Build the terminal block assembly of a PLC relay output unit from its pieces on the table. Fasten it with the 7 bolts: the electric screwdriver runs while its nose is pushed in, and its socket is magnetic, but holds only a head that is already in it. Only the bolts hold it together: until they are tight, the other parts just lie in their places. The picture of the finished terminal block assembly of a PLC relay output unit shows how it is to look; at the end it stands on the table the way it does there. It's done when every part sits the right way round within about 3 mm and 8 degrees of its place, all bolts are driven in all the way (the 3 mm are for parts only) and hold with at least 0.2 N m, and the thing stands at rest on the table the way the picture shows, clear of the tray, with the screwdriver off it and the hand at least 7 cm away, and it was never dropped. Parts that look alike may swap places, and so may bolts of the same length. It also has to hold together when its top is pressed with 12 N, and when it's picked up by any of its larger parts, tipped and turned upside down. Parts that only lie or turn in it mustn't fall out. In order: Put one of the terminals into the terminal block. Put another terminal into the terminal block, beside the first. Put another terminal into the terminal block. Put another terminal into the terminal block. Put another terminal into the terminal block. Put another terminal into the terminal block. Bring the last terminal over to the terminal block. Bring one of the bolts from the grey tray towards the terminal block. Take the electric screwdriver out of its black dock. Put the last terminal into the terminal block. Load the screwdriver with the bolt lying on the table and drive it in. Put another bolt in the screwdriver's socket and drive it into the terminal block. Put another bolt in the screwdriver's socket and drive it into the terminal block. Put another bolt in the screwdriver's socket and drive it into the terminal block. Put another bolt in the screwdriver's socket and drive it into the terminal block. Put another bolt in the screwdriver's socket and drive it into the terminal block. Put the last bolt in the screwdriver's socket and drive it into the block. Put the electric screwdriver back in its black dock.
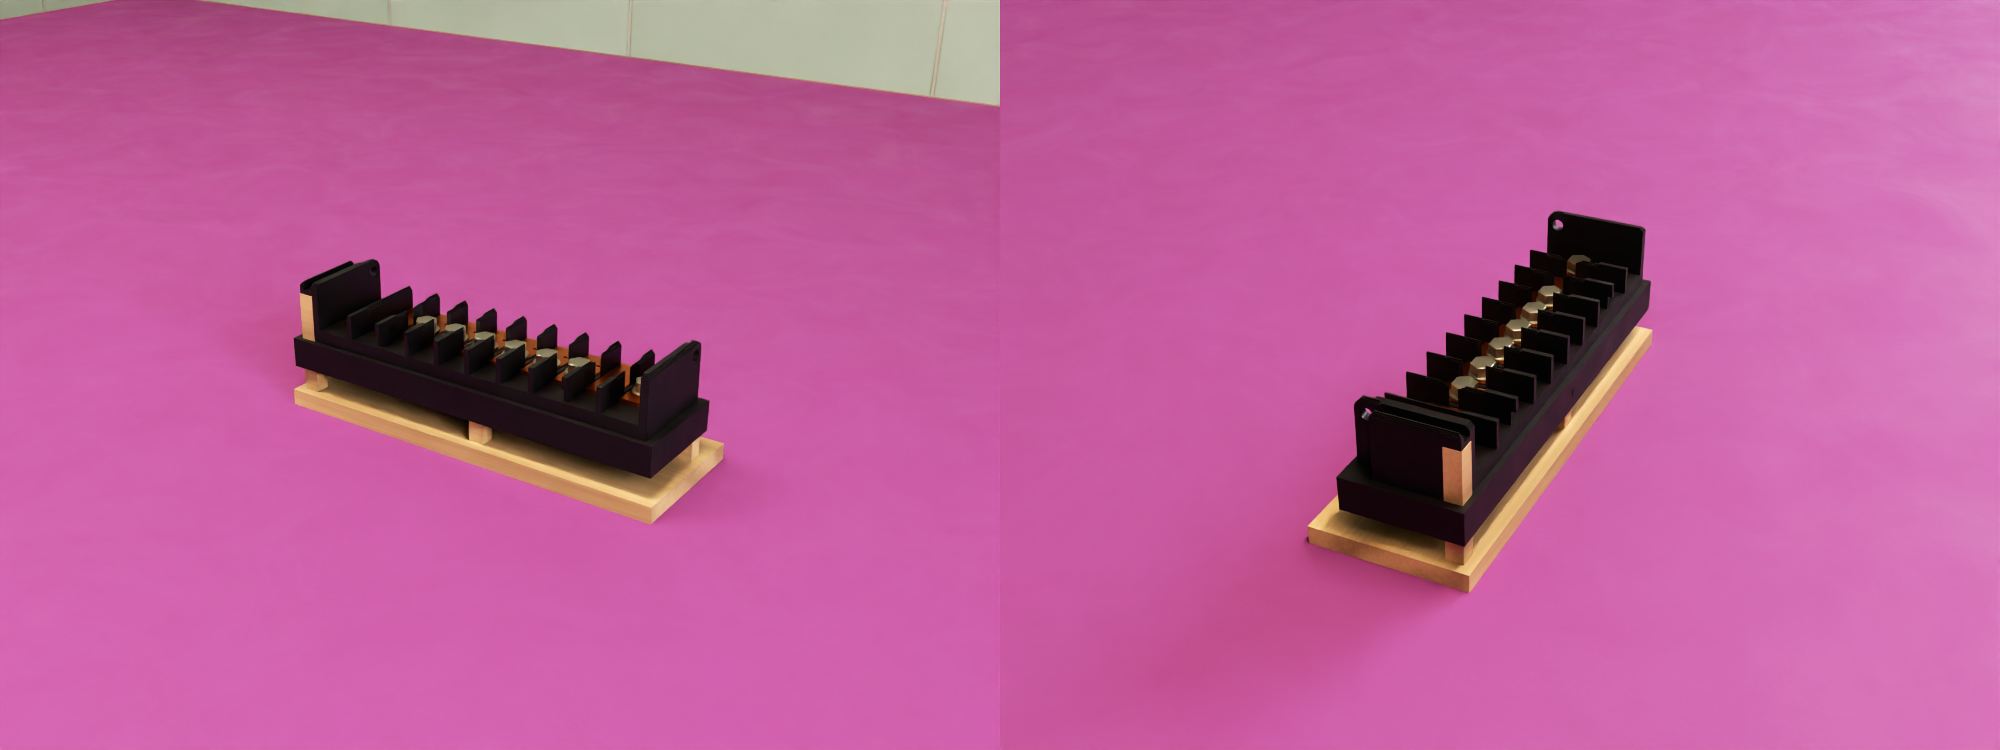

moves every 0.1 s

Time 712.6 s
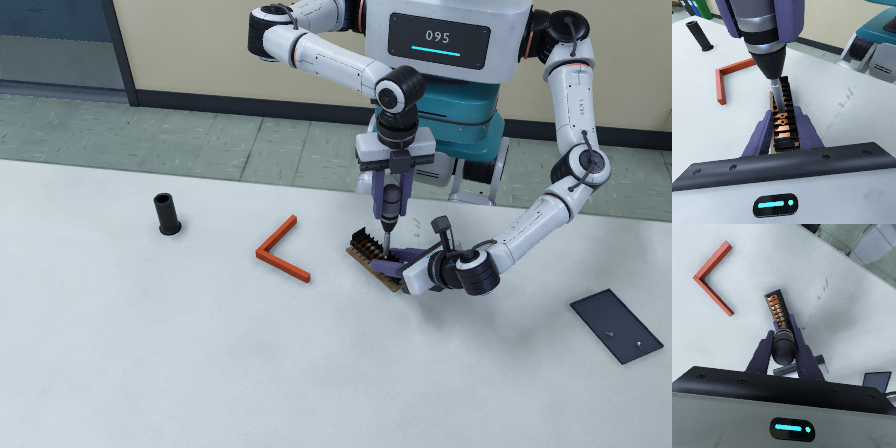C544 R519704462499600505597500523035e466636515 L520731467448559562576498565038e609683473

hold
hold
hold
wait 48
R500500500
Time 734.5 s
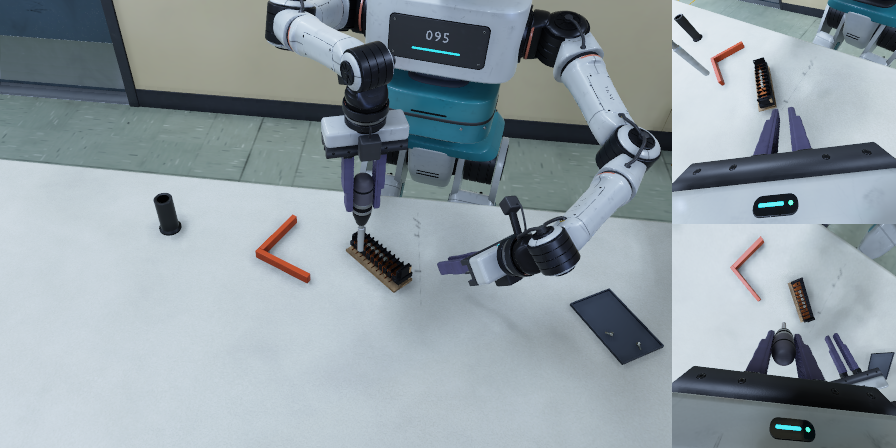C544 R506684446499600506597499523035e475630514 L551718450457575550581508558013e627670471

L549506479487507496500
L550506479487507496500
L549505480487508495500
L548505481488508495500e520488506
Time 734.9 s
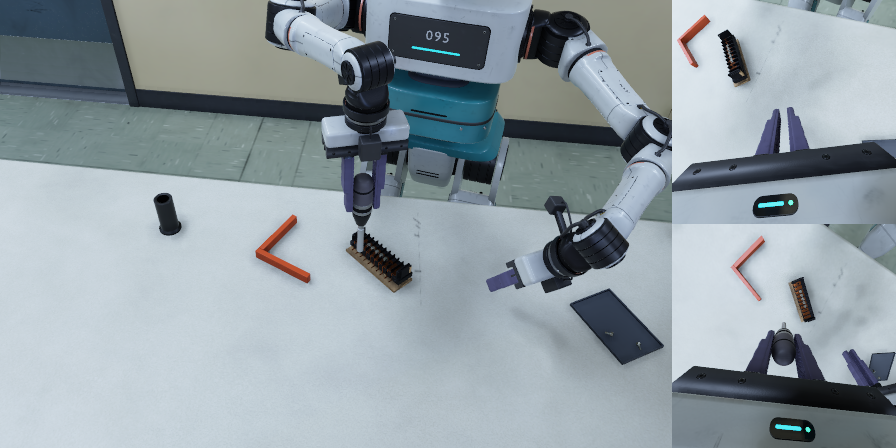C544 R505684446499600505597500523035e475630514 L573721441467586538588513546013e637667473

L548505481488507495500
L549506480488507495500
L549506481489508494500
L549504481489508494500
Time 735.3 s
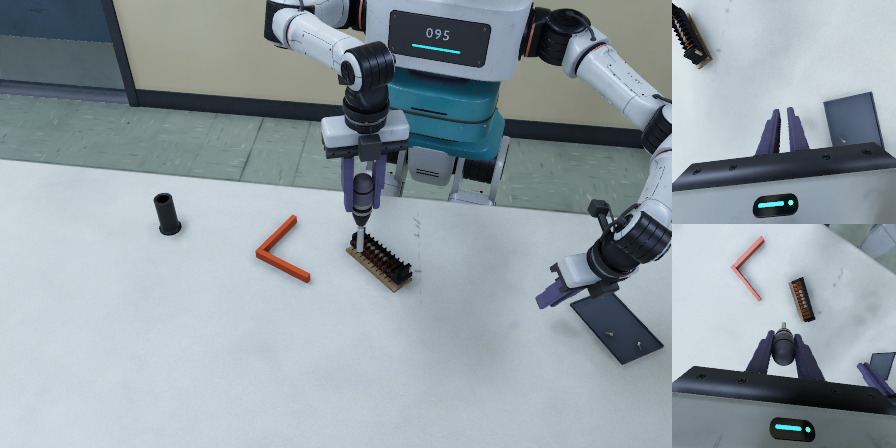C544 R505685446499600505597500523035e475629514 L595724433477594525593514533013e646663476

L549502481488508494500
L549502482489508493500
L549503481489508493500
L549504481489508493500
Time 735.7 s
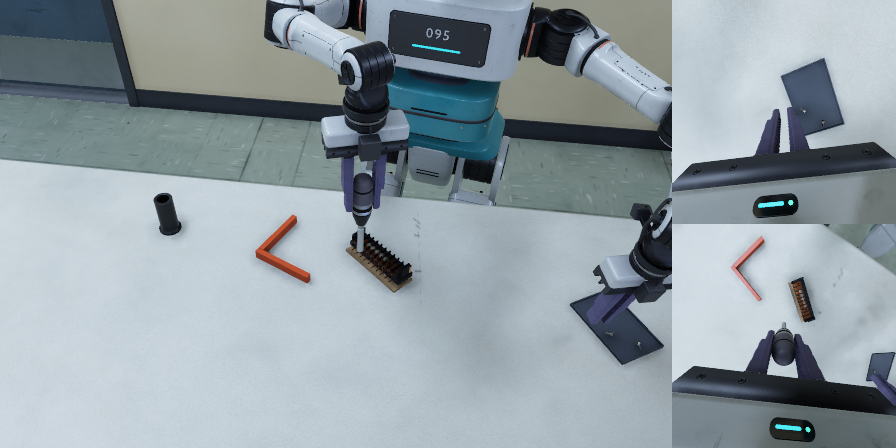C544 R505684446499600505597500523035e475629514 L618726424489599510598509519013e655661481

L544503483491508493500
L536502485493507494500
L525502489494504495500
L516502494496502497500
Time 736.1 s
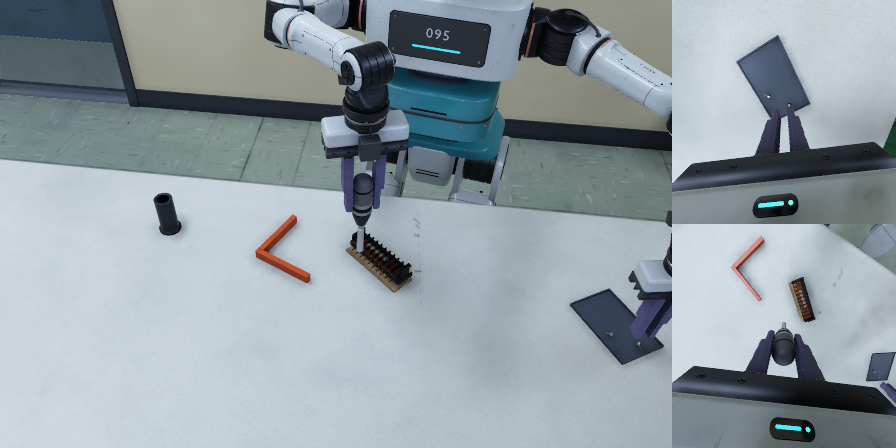C544 R505684446499600505597500523035e475629514 L634727418498600500600502508013e659660484

L508501497
hold
hold
hold
hold
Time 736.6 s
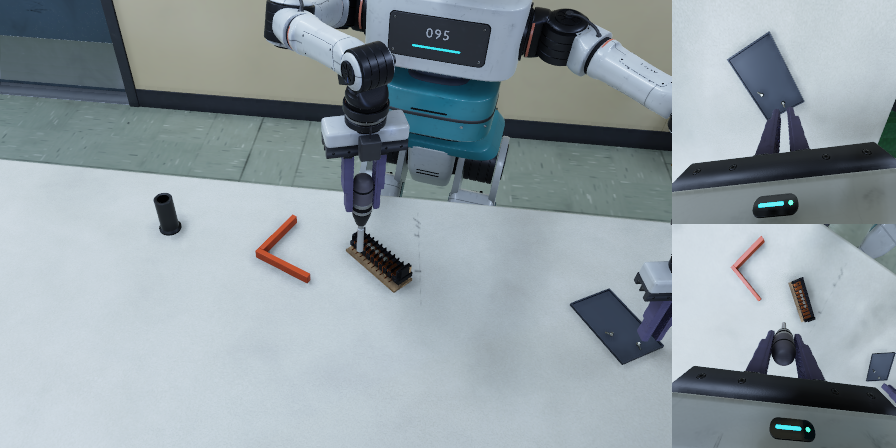C544 R505684446499600505597500523035e475629514 L636728417499600498600501508013e659660484

hold
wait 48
L500502501
L500504502
L500506505500499500500
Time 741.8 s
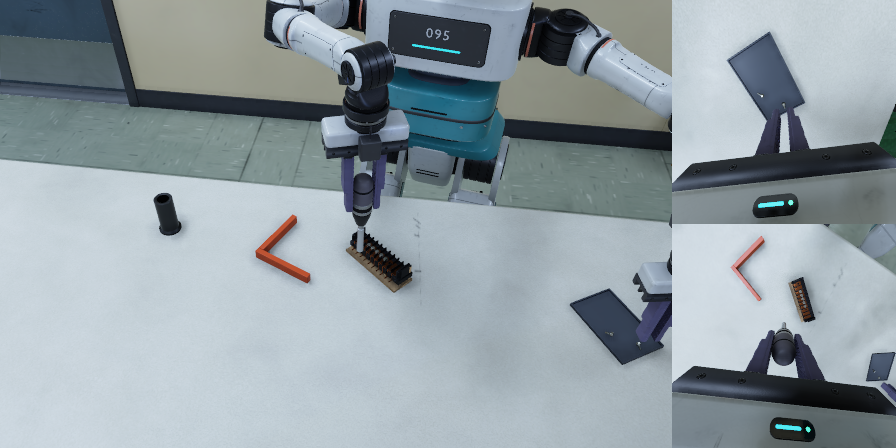C544 R505684446499600505597500523035e475629514 L636729417499600498600501508013e660660484

L500507507500498500500
L500509508
L500510508500499500500
L500510505
